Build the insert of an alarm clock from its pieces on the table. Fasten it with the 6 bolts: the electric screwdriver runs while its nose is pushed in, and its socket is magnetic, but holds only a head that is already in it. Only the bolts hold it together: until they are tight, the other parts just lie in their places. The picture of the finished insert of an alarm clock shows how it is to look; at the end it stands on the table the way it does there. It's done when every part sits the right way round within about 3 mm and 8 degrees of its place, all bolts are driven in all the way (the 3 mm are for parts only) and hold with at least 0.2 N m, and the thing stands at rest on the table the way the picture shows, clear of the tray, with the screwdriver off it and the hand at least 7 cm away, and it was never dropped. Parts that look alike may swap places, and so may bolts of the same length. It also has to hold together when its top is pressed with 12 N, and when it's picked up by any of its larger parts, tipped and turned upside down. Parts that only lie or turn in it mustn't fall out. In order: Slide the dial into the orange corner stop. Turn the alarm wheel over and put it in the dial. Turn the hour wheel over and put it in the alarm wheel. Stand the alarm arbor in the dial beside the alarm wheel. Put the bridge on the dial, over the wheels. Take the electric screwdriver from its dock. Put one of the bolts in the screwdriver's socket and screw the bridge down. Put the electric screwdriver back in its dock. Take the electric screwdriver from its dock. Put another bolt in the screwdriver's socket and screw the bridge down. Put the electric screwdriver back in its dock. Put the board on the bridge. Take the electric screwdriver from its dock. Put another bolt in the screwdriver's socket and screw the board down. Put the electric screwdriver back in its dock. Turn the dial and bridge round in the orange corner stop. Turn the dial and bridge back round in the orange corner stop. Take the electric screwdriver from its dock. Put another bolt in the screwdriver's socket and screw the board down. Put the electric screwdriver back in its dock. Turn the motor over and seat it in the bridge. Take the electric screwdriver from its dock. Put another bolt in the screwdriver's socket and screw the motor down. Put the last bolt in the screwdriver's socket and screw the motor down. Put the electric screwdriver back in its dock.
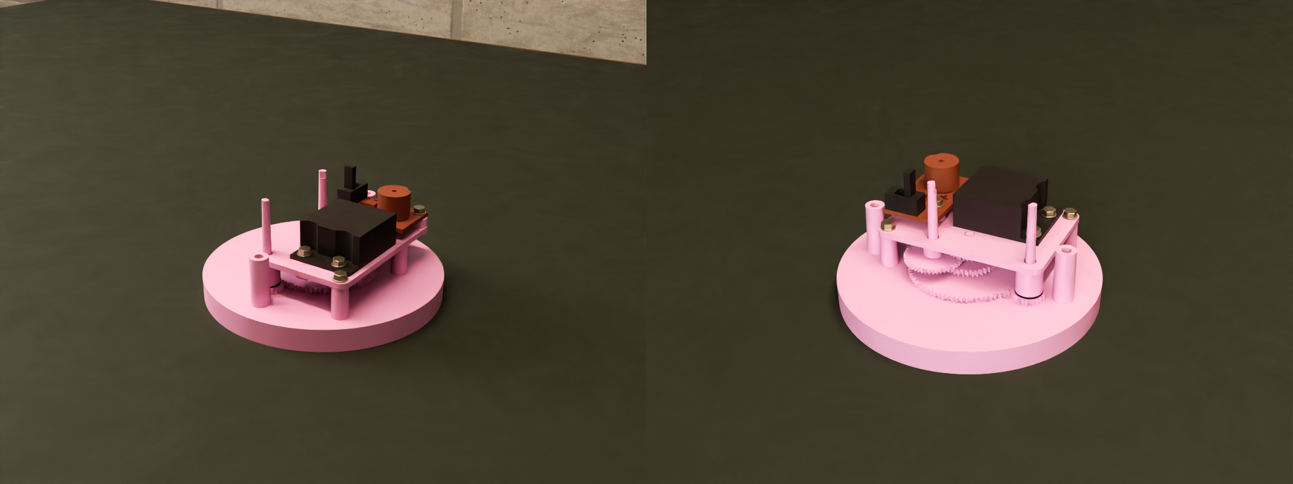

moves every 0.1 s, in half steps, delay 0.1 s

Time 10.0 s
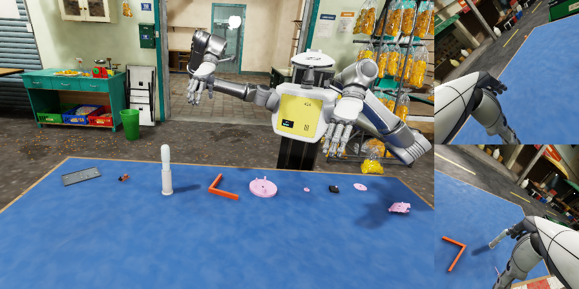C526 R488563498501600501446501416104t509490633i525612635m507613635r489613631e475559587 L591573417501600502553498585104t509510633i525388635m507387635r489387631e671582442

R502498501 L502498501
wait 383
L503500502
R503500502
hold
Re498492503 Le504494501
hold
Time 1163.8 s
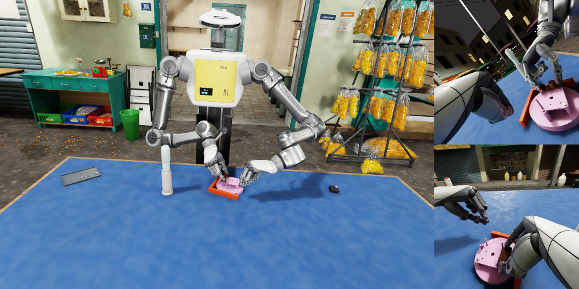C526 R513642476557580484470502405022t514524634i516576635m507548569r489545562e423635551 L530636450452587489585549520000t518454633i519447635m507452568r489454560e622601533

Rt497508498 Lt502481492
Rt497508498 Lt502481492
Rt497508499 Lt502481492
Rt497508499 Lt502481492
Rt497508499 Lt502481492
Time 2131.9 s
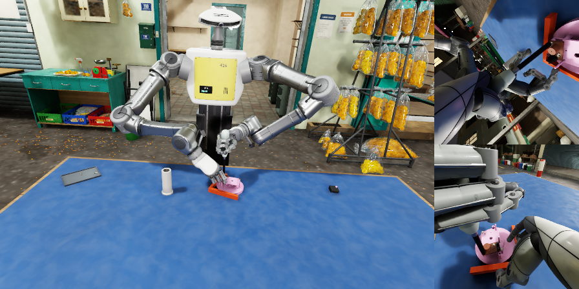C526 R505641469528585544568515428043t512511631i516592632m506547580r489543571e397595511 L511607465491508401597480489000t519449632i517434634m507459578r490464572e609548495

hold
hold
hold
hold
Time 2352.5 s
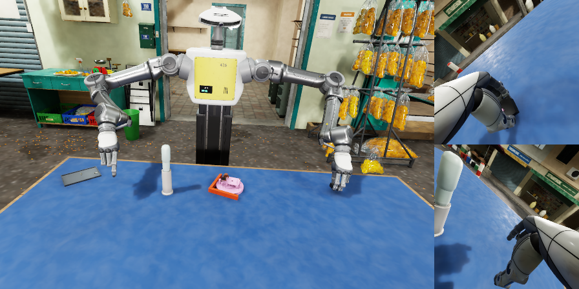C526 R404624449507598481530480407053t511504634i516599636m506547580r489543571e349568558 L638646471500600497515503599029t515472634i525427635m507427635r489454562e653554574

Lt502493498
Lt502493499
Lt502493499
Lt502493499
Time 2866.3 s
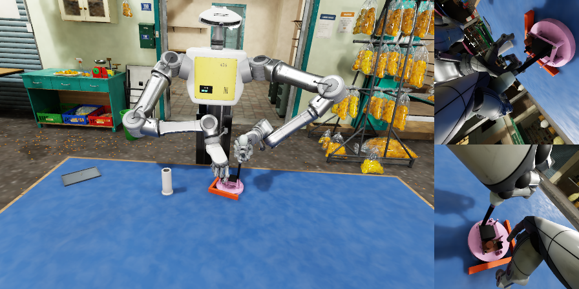C526 R507641473494599513546514412043t512510631i517592632m507547580r489543571e411597506 L531611460507513401599488506000t519448633i517434634m507459578r490463573e623548505

hold
hold
hold
L498504503
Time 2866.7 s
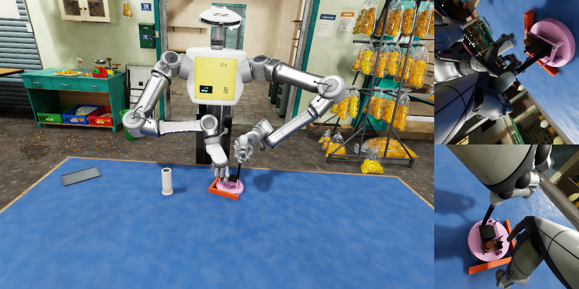C526 R507641473494599513546514412043t512510631i517592632m507547580r489543571e411597506 L531611460507513401599488506000t519448633i517434634m507459578r490463573e623548505

L498506503
L499506502
hold
L500506503
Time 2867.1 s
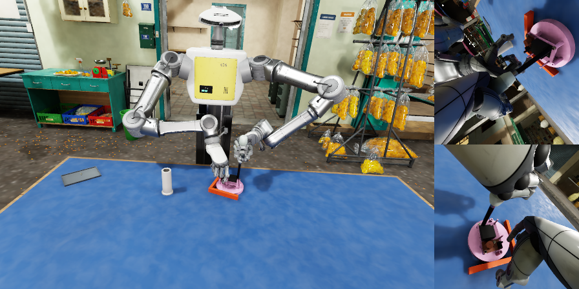C526 R507641473494599513546514412043t512510631i517592632m507547580r489543571e411597506 L531612460507513401599488506000t519448633i517434634m507459578r490463573e623549505

L500508503
hold
L499510502r500497493
hold
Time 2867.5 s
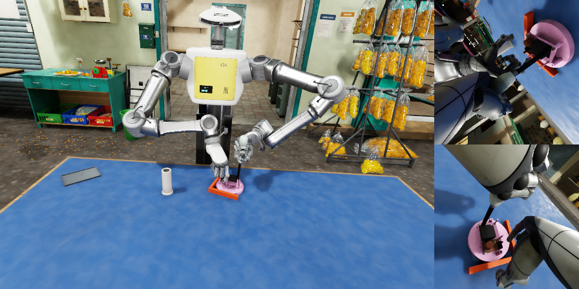C526 R507641473494599513546514412043t512510631i517592632m507547580r489543571e411597506 L531612460507514401599489506000t519448633i517434634m507459578r490463573e623549506

L500510500
Lm501498497
hold
L500510503
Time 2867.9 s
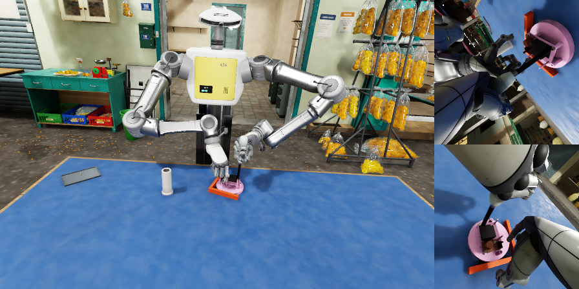C526 R507641473494599513546514412043t512510631i517592632m507547580r489543571e411597506 L531612460507514401599489506000t519448633i517434634m507460578r490464572e623549506

R499498502
L498510503
hold
L499510502
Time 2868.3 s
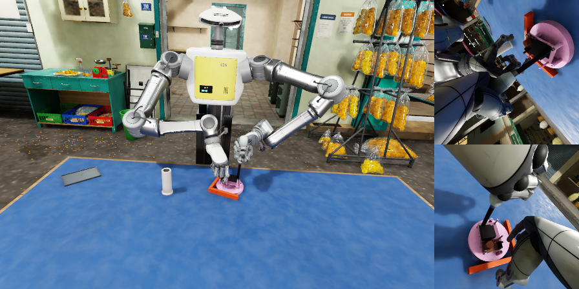C526 R507641473494599513546514412043t512510631i517592632m507547580r489543571e411597506 L531612460507515401599489506000t519449633i517434634m507460577r490464571e623549506

Lt500498499
Lt500497499
Lt500498499
L499510502
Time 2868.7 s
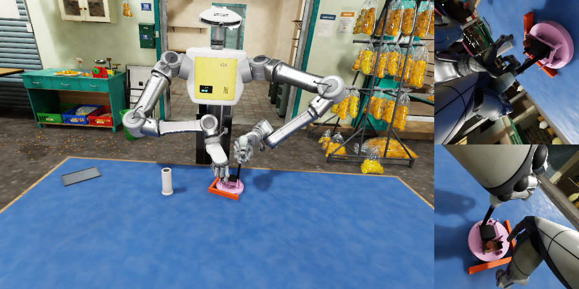C526 R507641473494599513546514412043t512510631i517592632m507547580r489543571e411597506 L531612460507515401599488505000t519449633i517435634m507460577r490464572e623549505

hold
hold
hold
hold
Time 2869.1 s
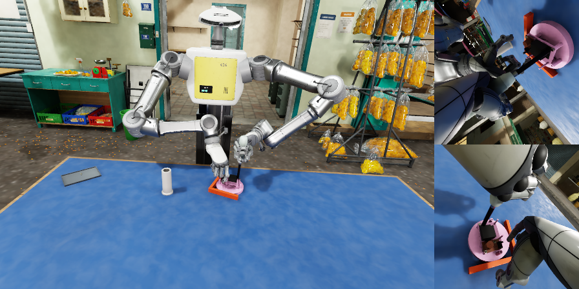C526 R507641473494599513546514412043t512510631i517592632m507547580r489543571e411597506 L531613460507515401599488505000t519449633i517435634m507460577r490464572e623549505

hold
L499510502
hold
L497508500
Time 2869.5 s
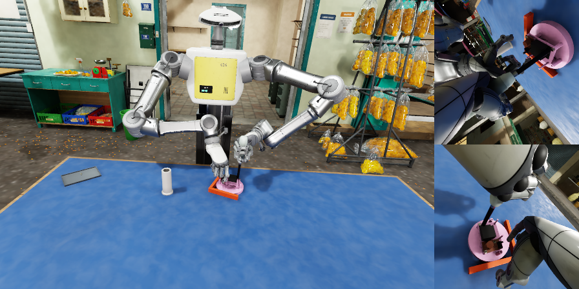C526 R507641473494599513546514412043t512510631i517592632m507547580r489543571e411597506 L531613460507515401599488505000t519449633i517435634m507460577r490464572e623549505

L497504500r500496494
L497500500
L497496500
L498494503496496499500
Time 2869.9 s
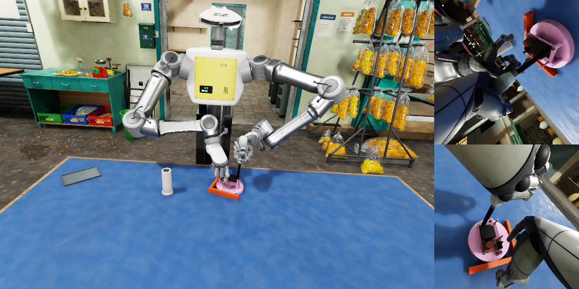C526 R507641473494599513546514412043t512510631i517592632m507547580r489543571e411598506 L531612460507514401599488505000t519449633i517435634m507460577r490464572e623549505

L499494504496492499500
L502496504496490499500
L502498504497486500500
L502500504497484500500t500497499
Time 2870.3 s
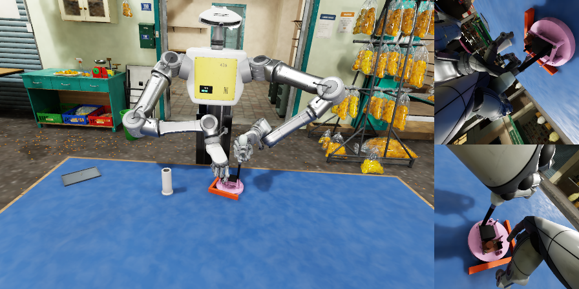C526 R507641473494599513546514412043t512510631i517592632m507547580r489543571e411597506 L532611460513513402599487511000t519449633i517435634m507460577r490464572e622550505

L500500503t499498499
L498500503497498500500
L496500502497506500500
L497500500499508502500
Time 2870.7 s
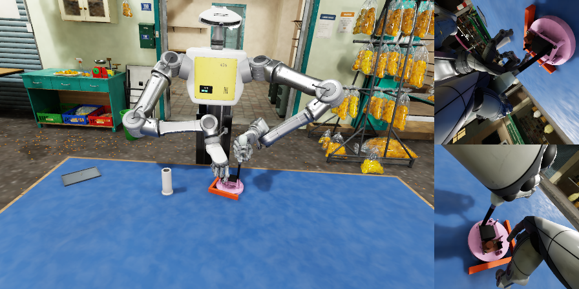C526 R507641473494599513546514412043t512510631i517592632m507547580r489543571e411597506 L532611460517513402598488515000t519448632i517435634m507460577r490464572e621553505

L497500500499506502500
Le496496495
Re498494496
hold
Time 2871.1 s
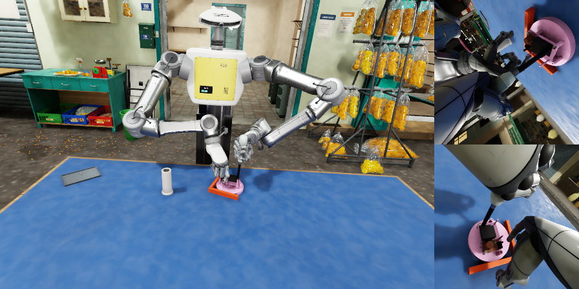C526 R507641473494599513546514412043t512510631i517592632m507547580r489543571e411598506 L532611460513513402599488511000t519448632i517435634m507460577r490464572e622551505

hold
hold
hold
hold
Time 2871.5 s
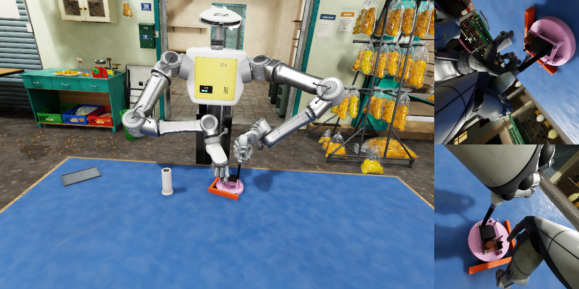C526 R507641473494599513546514412043t512510631i517592632m507547580r489543571e411597506 L532611460513513402599488511000t519448632i517435634m507460577r490464572e622550505

hold
hold
hold
hold
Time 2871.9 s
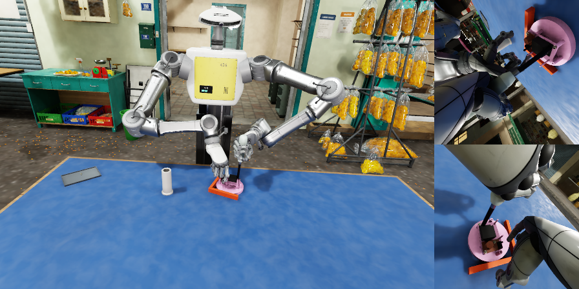C526 R507641473494599513546514412043t512510631i517592632m507547580r489543571e411597506 L532611460513513402599488511000t519448632i517435634m507460577r490464572e622550505

hold
hold
hold
hold
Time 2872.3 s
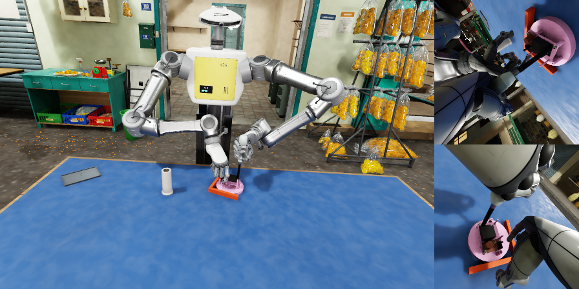C526 R507641473494599513546514412043t512510631i517592632m507547580r489543571e411597506 L532611460513513402599488511000t519448632i517435634m507460577r490464572e622550505

hold
hold
hold
hold
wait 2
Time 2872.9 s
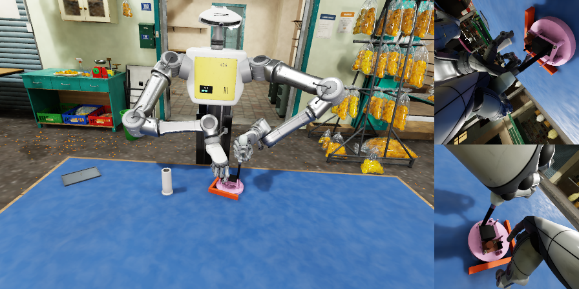C526 R507641473494599513546514412043t512510631i517592632m507547580r489543571e411597506 L532611460513513402599488511000t519448632i517435634m507460577r490464572e622550505

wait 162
R499500502
R499506502
R499510502
R497514500
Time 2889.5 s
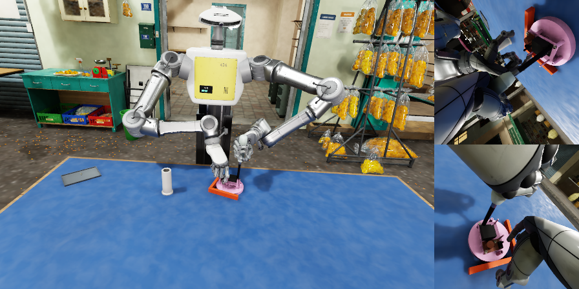C526 R507642473494599513546514412043t512510631i517592632m507547580r489543571e411597506 L532611460513513402599488511000t519448632i517435634m507460577r490464572e622550505

R497516500
R496518502
R498516503
R498514503
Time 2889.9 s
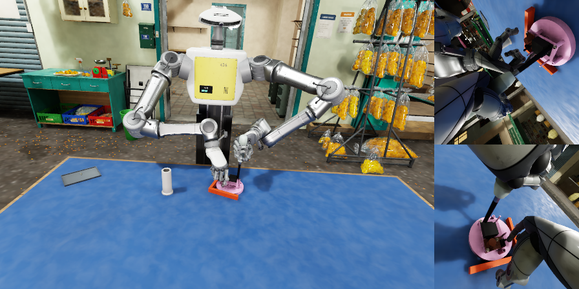C526 R507646473494599513546514412043t512510631i517592632m507547580r489543571e411599507 L532611460513513402599488511000t519448632i517435634m507460577r490464572e622550505

R499512502
R499510502
R497512500503502500500
R496512502
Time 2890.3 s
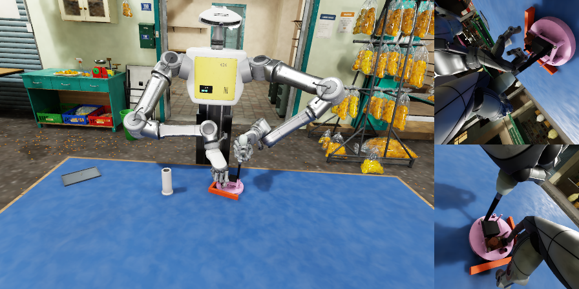C526 R507648473495599512546513412043t512510631i516590632m507547580r489543571e411600508 L532611460513513402599488512000t519448632i517435634m507460577r490464572e622550505

R496512502503500502500i500502501
Ri500503501
hold
Ri499504502
Ri499505502
hold
Ri500506501
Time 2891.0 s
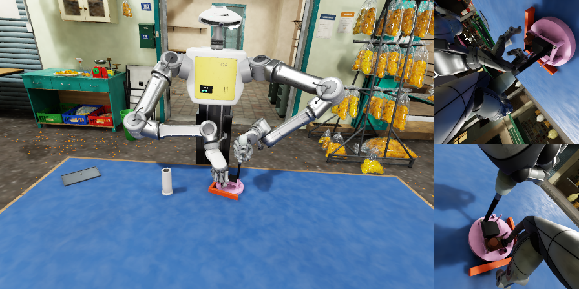C526 R507648472495599512546513412042t512510631i516589632m507547580r489543571e411600508 L532611460513513402599488512000t519448632i517435634m507460577r490464572e622550505

R495516504i500507501
R494520505
R494522505i500508501
Ri500508501
Ri500508501
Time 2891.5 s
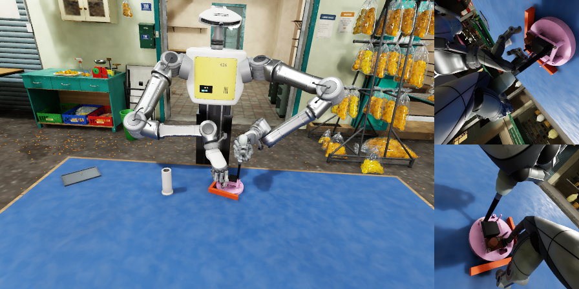C526 R507648473496599511546512412042t512510631i516589632m507547580r489543571e411600509 L532611460513513402599488512000t519448632i517435634m507460577r490464572e622550505

Ri500509500
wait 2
Ri501510501 L500496500
L500494500
L499492502t500497500
